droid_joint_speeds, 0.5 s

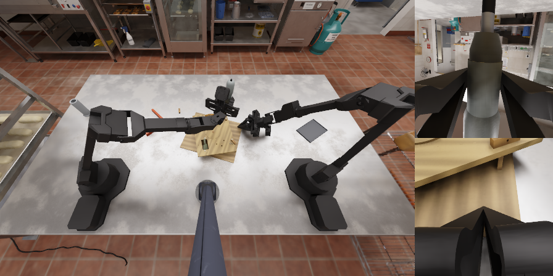R joints 30 13 134 97 34 -133, 343 -179 779, 17 73 -67, 97 -23 -1, 0. L joints 71 39 73 -99 46 -68, 406 -101 941, 89 -42 -16, 43 90 0, 29. Head 0 60. Camera -93 0 1412, 50 0 -87, 0 -100 0

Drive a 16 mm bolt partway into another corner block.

[0.00, 0.00, 0.00, 0.00, 0.00, 0.00, 1.00, 0.00, -0.03, -0.05, 0.05, 0.00, -0.07, 0.71, 0.00, 0.00]
